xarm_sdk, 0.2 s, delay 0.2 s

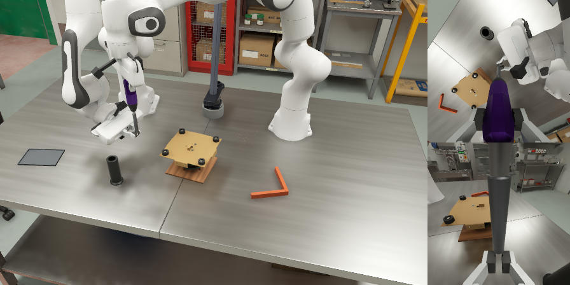R 407 -196 895, 25 93 -26, 97 -26 0, 8. L 411 -186 1099, 0 0 -100, -68 -73 0, 34. Camera 1357 330 1653, -77 -19 -61, -24 97 1
right.set_servo_cartesian([406.6, -195.6, 894.7, 179.2, -75.1, 75.8])
right.set_gripper_position(82)
left.set_servo_cartesian([411.4, -186.3, 1099.3, -179.9, 0.0, -43.1])
left.set_gripper_position(366)

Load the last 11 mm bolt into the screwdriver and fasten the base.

right.set_servo_cartesian([402.6, -218.2, 900.5, 179.2, -73.9, 75.8])
right.set_gripper_position(94)
left.set_servo_cartesian([410.2, -177.0, 1111.9, -179.9, 0.0, -43.1])
left.set_gripper_position(0)
